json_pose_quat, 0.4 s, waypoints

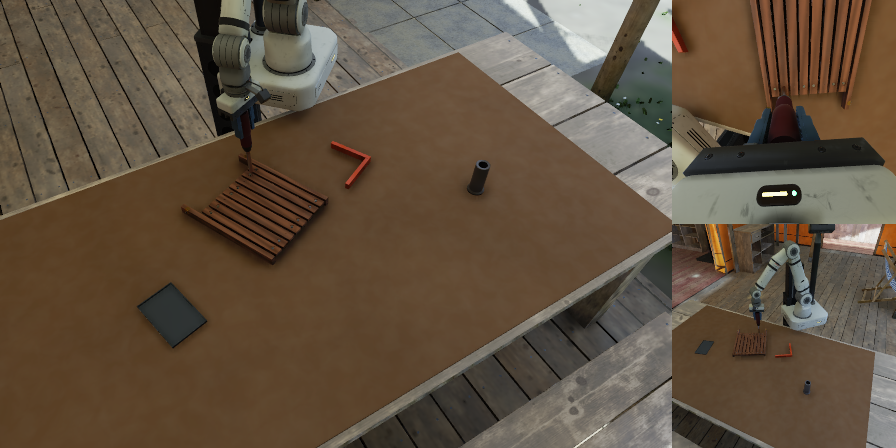R 80 -396 964, 0 0 -100, -30 -95 0, 34. Base. Camera 571 -1311 1849, -16 60 -78, 96 27 1
{"arm": {"position": [0.080, -0.396, 0.964], "rotation": [0.001, 0.988, -0.153, -0.001], "gripper": 0.034}, "base": [0.000, 0.000, 0.000]}

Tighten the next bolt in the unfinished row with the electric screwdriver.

{"arm": {"position": [0.078, -0.396, 0.963], "rotation": [0.000, 0.988, -0.153, -0.001], "gripper": 0.000}}
